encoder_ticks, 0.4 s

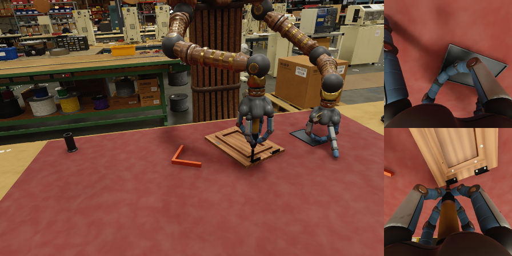R joints 21 74 -87 64 74 -84 0, 830 -96 126, 1 1 -100, 72 70 1, 24, tips 0 -21 177, 23 0 177, 1 22 177, -20 2 178. L joints 46 55 -85 80 55 -88 111, 735 285 3, 0 0 -100, -21 -98 0, 0, tips 0 8 163, 146 0 158, 0 -8 163, -146 0 157. Torso joints 360. Base. Camera 1595 -454 589, -89 13 -44, 17 98 -5
2282,2890,1054,2775,2893,1088,2043,24,0,-21,177,23,0,177,1,22,177,-20,2,178,2574,2678,1076,2958,2671,1051,3307,0,0,8,163,146,0,158,0,-8,163,-146,0,157,360,0,0,2048

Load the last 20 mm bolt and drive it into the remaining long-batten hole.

2281,2887,1051,2772,2890,1091,2043,9,-1,5,160,-12,0,154,-2,-14,152,14,-1,154,2573,2676,1076,2954,2670,1052,3306,0,0,6,160,138,0,165,0,-4,159,-137,0,165,360,0,0,2048
